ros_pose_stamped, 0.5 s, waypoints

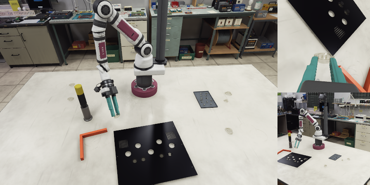R 274 -159 63, 65 23 -72, 69 -58 43, 23. Camera 883 -28 675, -78 -1 -62, 2 100 -3
pose: {position: {x: 0.2744, y: -0.1589, z: 0.0631}, orientation: {x: 0.811, y: 0.452, z: 0.366, w: 0.060}}
gripper: {position: 0.0233}

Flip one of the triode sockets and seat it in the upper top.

pose: {position: {x: 0.3067, y: -0.1310, z: 0.0658}, orientation: {x: 0.617, y: 0.715, z: 0.289, w: 0.157}}
gripper: {position: 0.0000}
